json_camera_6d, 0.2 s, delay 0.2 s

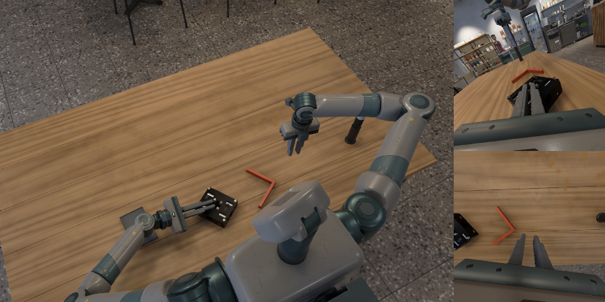R 253 0 1488, 0 56 83, 96 -23 16, 21. L -63 203 1483, 88 -22 41, 36 89 -29, 8. Base. Camera 1403, 1 -56 -83
{"right": {"position": [0.253, 0.000, 1.488], "rotation": [-0.283, -0.792, 0.541, 0.959, -0.231, 0.164], "gripper": 0.021}, "left": {"position": [-0.063, 0.203, 1.483], "rotation": [0.304, -0.404, -0.863, 0.361, 0.887, -0.288], "gripper": 0.008}, "base": [0.000, 0.000, 0.000]}

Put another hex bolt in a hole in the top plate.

{"right": {"position": [0.252, 0.000, 1.488], "rotation": [-0.283, -0.792, 0.540, 0.959, -0.232, 0.163], "gripper": 0.021}, "left": {"position": [-0.063, 0.203, 1.483], "rotation": [0.305, -0.404, -0.862, 0.361, 0.887, -0.288], "gripper": 0.022}, "base": [0.000, 0.000, 0.000]}
